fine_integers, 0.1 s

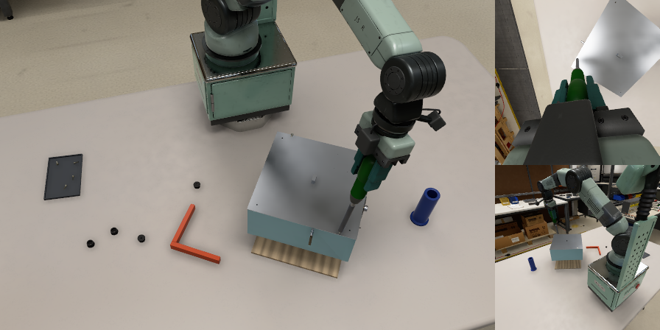R 589 78 372, 7 -17 -98, -99 -13 -5, 34. Camera 1046 -285 1085, -60 17 -78, 27 96 0
58895,7787,37207,22904,-20141,2491,3443

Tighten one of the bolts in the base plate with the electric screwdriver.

58909,7678,36969,22904,-20140,2499,36
